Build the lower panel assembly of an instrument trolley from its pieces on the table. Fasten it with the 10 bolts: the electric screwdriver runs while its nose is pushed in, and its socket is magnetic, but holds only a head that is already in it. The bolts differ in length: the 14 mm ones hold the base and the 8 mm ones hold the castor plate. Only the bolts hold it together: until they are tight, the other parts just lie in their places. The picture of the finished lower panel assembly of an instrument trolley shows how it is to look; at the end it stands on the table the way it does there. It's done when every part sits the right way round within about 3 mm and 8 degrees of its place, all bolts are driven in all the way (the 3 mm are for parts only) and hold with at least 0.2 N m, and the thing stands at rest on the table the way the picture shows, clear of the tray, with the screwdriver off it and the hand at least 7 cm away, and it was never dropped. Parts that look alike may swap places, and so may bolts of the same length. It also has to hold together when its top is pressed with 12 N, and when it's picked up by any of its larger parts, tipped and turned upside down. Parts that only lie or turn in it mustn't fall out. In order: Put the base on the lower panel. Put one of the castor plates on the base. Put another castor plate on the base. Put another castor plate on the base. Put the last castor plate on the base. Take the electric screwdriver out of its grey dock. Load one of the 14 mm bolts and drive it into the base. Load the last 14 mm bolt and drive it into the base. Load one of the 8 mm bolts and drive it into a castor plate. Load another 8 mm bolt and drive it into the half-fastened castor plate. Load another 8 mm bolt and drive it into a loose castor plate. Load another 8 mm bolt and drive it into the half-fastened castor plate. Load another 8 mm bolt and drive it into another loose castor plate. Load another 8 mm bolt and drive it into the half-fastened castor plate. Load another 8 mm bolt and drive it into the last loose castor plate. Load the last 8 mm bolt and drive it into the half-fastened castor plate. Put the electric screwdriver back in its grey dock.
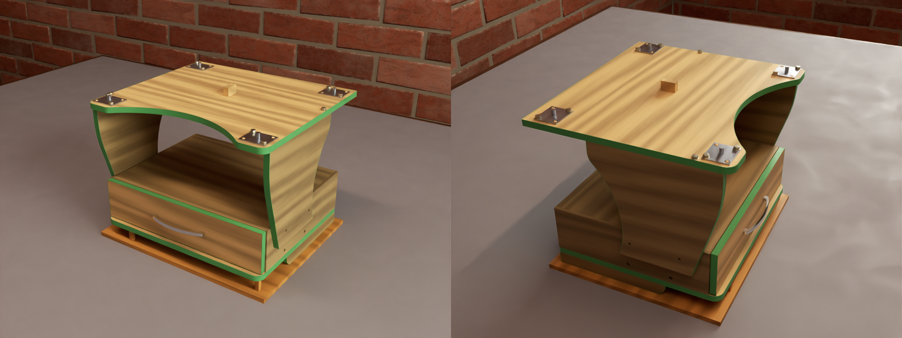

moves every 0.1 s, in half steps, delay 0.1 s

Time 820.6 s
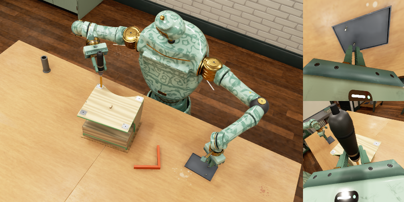C549 R456777541534545417407501462031e414791642 L596854464502600501455500589009e649791510

R500504503
R500502503
R502502504
R502500504
R500502503
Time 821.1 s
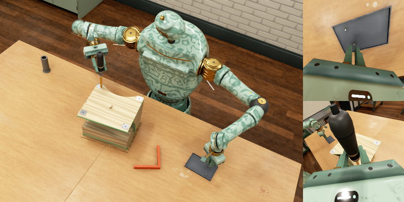C549 R456778541534545417407501462031e415790644 L596854464502600501455500589009e649791510

R500502503
R500502503
hold
R500500503
R499502501
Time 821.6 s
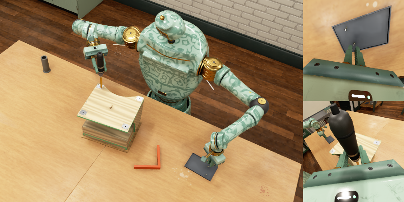C549 R456779542534545417407501462031e415790645 L596854464502600501455500589009e649791510

hold
R501498501
hold
hold
R500498503
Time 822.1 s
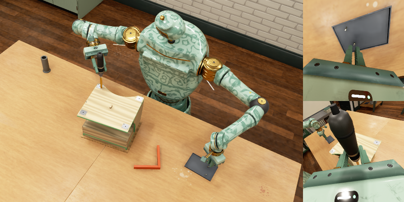C549 R456779541534545417407501462031e415790645 L596854464502600501455500589009e649791510

hold
hold
hold
hold
hold
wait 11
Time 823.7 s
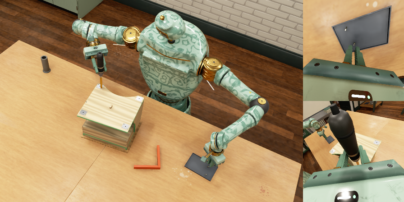C549 R456779541534545417407501462031e415790645 L596854464502600501455500589009e649791510

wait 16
R500500503
R500504503
R500508503
R501510501
hold
